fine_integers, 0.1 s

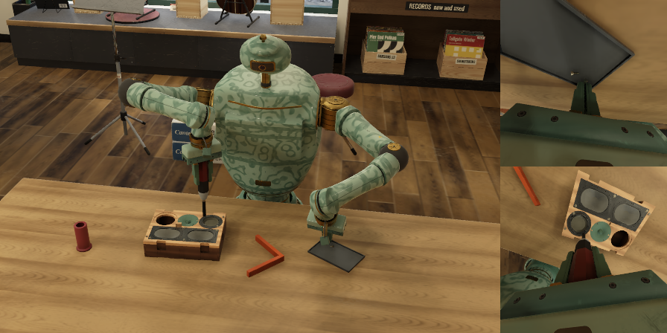R 508 -141 200, 2 1 -100, 61 -79 0, 31. L 494 256 18, -41 9 -91, -22 -98 0, 2. Base. Camera 1923 235 1089, -85 -14 -50, -16 99 1
50787,-14078,20038,-29709,-10164,-274,3142,49428,25584,1811,-30012,3333,6685,154,0,0,0

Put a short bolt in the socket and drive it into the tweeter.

50772,-14133,19398,-29704,-10155,-242,2142,49477,25578,1752,-30001,3326,6683,265,-1,-6,-3
